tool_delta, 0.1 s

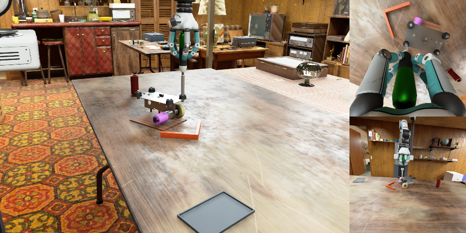R 29 176 1131, -3 100 -4, -23 3 97, 22, tips 0 -27 148, 18 0 145, 7 13 145, -10 11 145, -21 -7 147. Base. Camera 437, 0 35 94, 100 0 0

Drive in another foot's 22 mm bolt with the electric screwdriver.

R500501502500500500485t499526485i482491492m500496499r503485492l531499481
